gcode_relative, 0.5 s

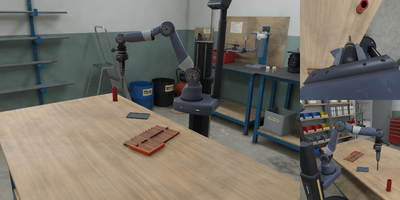R 222 -491 282, 0 0 -100, -98 -20 0, 36. Base. Camera 1839 624 660, -84 -46 -30, -48 88 0

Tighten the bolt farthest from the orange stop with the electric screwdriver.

G91 G1 X58.1 Y96.4 Z-11.1 A0.1 B-0.2 C36.1 S0.7
